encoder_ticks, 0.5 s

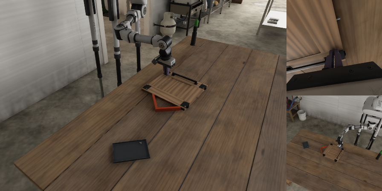R joints 79 80 -83 78 -90 93 97, 704 -352 31, 3 19 -98, -99 15 0, 5. Torso joints 567. Base. Camera 1186 -1348 672, -44 66 -60, 83 56 0
2952,2955,1106,2931,1019,3110,3147,5,567,0,0,2048

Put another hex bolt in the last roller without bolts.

2987,2944,1106,2989,995,3071,3417,5,567,0,0,2048
